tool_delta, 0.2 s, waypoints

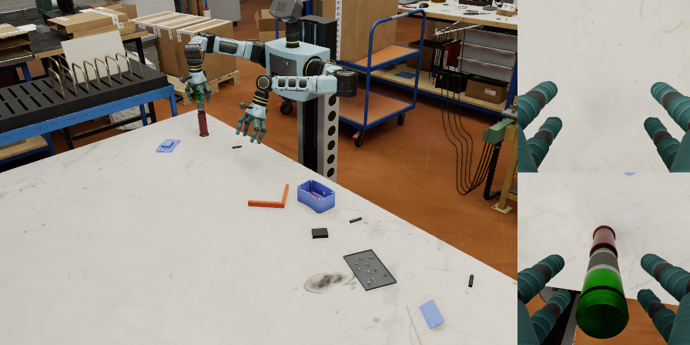R -320 746 1956, 0 100 -2, -74 1 67, 65, tips 19 -42 131, 19 40 131, -19 40 131, -19 -40 131. L -88 789 1628, -37 89 -28, -60 0 80, 80, tips 19 48 131, 19 -48 131, -19 -48 131, -19 47 131. Base. Camera 929, -3 51 86, 100 6 0

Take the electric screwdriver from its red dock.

R499501533500500500505t500498500i500503500m500503500r500497500 L500500500500500500501t500500500i500499501m500499501r500500500 B500500500
